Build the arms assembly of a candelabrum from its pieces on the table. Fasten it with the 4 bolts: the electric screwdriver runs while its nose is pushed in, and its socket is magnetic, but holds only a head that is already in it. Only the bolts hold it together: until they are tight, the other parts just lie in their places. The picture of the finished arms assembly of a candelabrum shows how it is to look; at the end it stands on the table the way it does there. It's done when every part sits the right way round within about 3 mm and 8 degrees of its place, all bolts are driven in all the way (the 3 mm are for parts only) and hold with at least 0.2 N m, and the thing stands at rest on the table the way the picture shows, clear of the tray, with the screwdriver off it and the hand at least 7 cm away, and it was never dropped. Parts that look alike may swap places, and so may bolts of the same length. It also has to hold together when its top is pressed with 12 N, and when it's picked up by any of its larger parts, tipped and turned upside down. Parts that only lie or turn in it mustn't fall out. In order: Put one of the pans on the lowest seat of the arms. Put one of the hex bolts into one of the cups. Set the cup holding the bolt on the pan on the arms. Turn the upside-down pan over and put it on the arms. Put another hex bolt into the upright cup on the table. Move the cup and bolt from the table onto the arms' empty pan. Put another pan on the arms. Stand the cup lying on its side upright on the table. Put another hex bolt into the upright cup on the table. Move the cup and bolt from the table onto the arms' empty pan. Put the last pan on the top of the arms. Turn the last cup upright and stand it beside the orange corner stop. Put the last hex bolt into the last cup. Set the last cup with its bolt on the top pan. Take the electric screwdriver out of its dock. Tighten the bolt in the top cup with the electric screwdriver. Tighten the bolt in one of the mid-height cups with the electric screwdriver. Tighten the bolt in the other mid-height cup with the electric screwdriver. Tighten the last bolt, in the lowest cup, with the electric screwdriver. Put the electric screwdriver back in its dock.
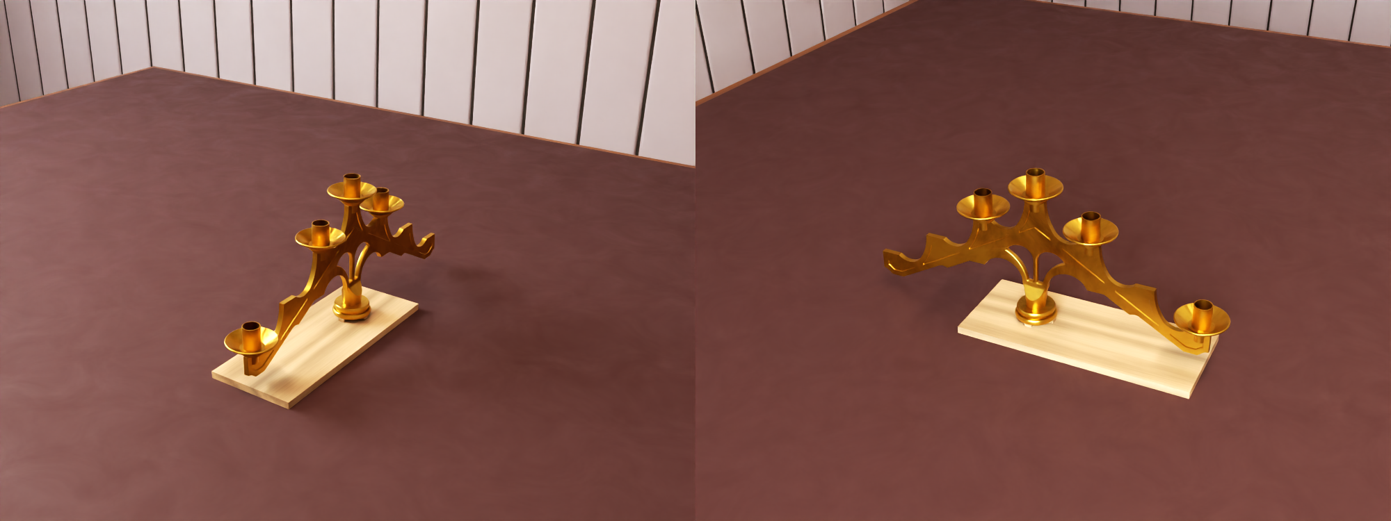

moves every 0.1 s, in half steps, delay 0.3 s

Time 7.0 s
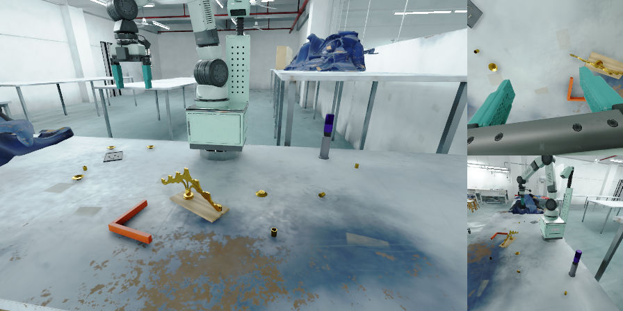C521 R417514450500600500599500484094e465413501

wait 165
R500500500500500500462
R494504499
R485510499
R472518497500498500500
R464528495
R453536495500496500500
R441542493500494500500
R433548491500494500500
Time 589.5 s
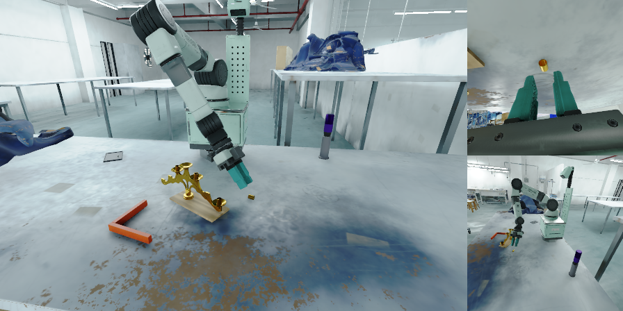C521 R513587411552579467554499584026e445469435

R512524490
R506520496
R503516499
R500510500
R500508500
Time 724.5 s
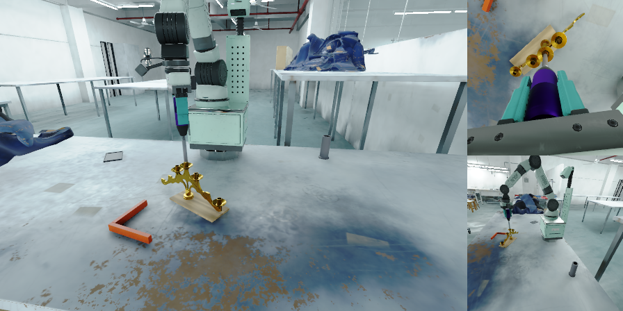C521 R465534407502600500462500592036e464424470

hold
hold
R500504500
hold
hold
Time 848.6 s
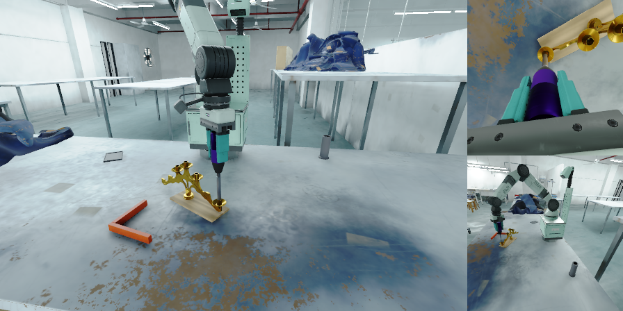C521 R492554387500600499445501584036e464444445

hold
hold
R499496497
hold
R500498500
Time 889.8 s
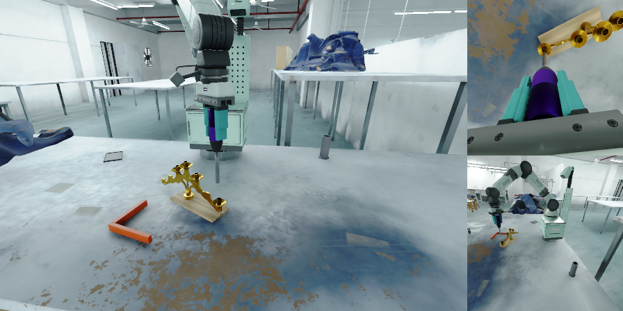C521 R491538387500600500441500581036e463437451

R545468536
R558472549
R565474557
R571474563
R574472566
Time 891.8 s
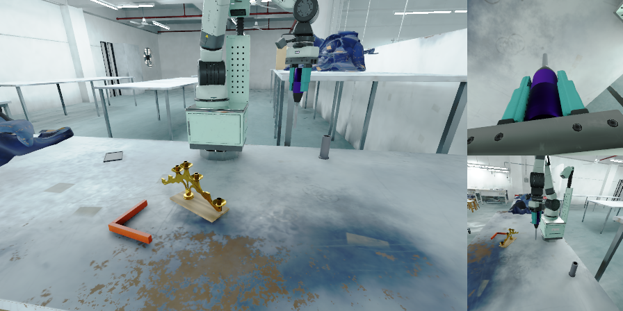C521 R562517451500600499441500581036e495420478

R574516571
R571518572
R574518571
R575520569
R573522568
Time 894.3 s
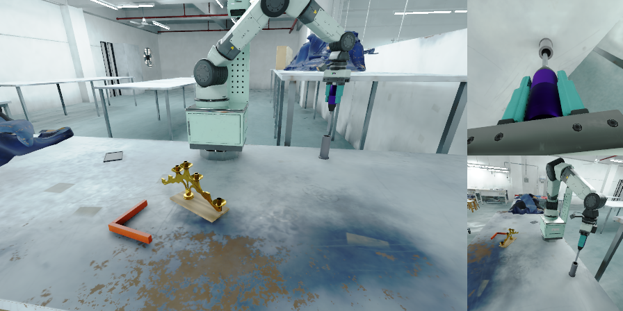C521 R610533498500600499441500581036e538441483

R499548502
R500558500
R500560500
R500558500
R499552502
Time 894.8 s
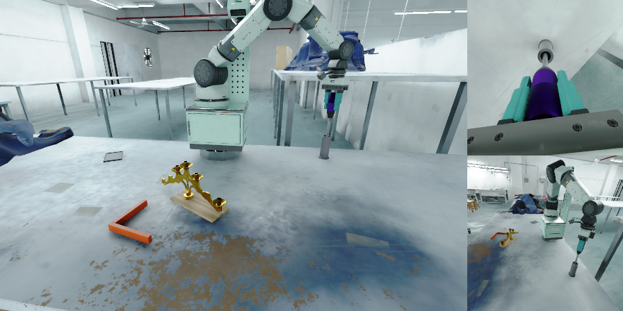C521 R610544498500600499441500581036e542446482

R499542502501500498500
R499532502
R501522503
R502514501
R500510500
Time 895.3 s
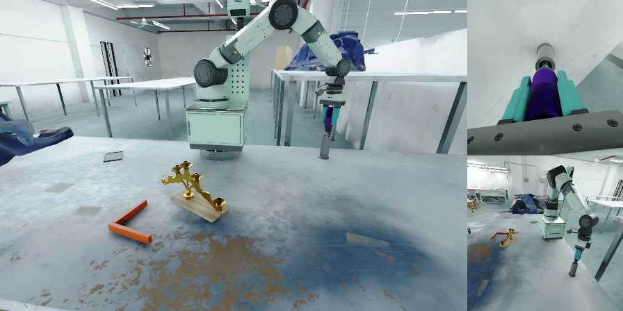C521 R610559498500600500441500581036e547452482

hold
R498500499
hold
R500498500
hold
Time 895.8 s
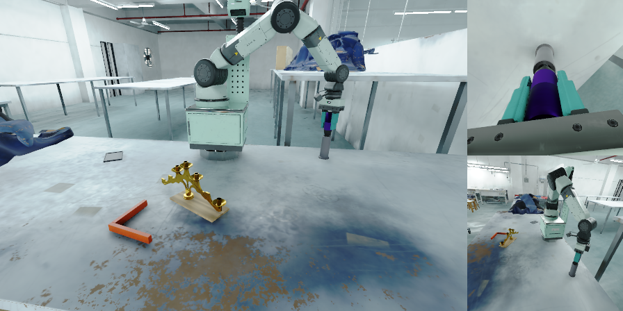C521 R610562499501600500441500581036e548453482

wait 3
R500500500
R500504500
R500504500
R500504500
R500504500
hold
R500502500
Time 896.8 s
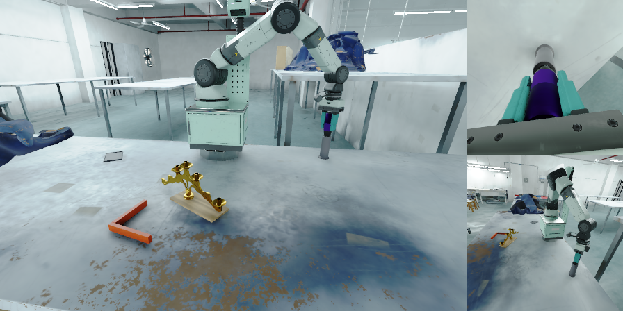C521 R610563499501600500441500581036e548454482

R500504500
hold
R499502502
hold
hold
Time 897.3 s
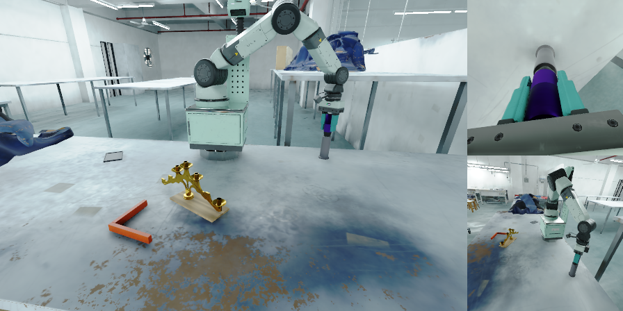C521 R610564498501600500441501581036e549454482

hold
hold
R500498500500500500500
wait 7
R500500500500500500526
hold
hold
hold
hold
hold
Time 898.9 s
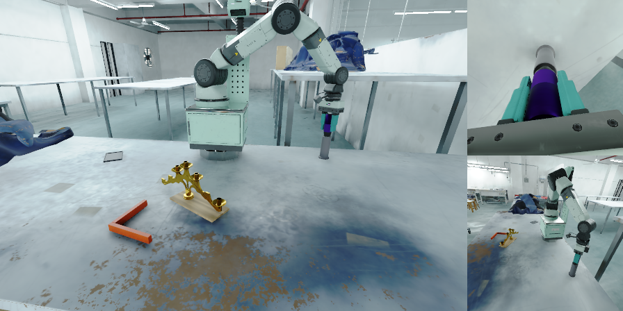C521 R610564498501600499441501581049e549454482

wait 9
R500494500
R500484500
R500472500
R500460500
R498448499
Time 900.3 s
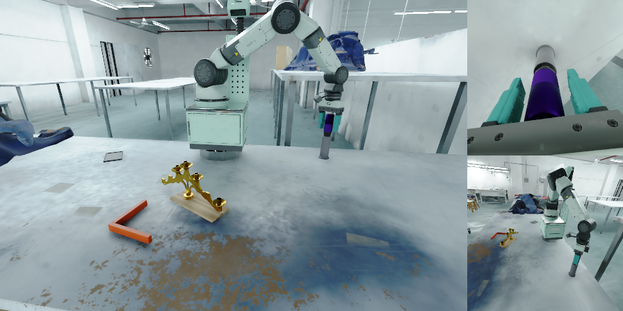C521 R610563498501600499441501581062e548453482

R497438501
R498432504
R499436502
R497444501
R497454501
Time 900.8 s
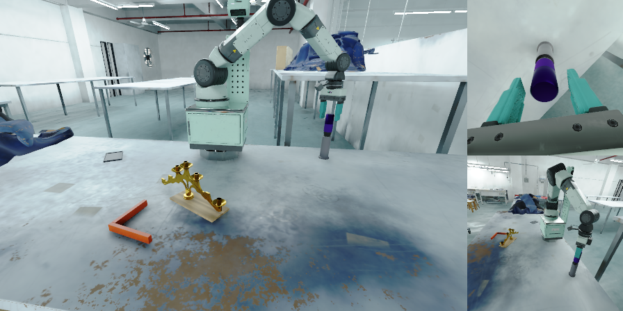C521 R610548499501600499441501581062e542446483

R500464500
R501472498
R502478496
R500480496
R499486497
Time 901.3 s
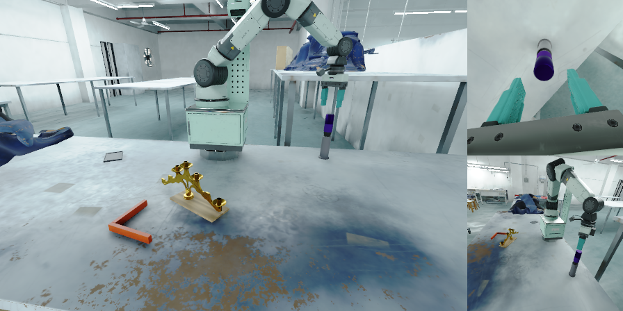C521 R609536499501600499441501580062e538441484

hold
hold
hold
hold
hold
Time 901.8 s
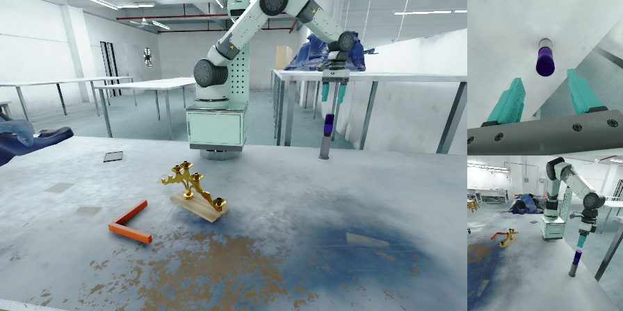C521 R609533498501600500441501581062e537440484

hold
hold
hold
hold
hold
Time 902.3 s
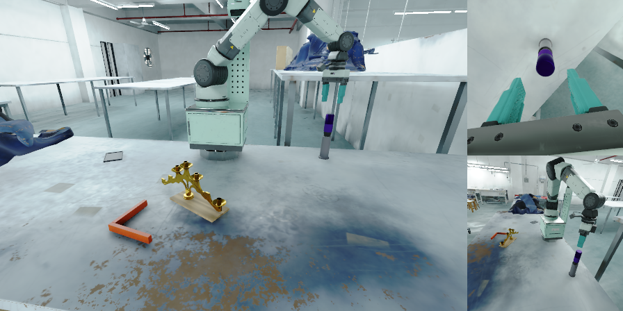C521 R609533498501600500441501581062e537440484

hold
hold
hold
hold
hold
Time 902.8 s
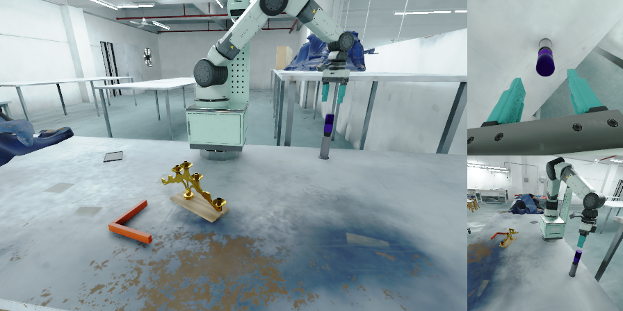C521 R609533498501600500441501581062e537440484

done
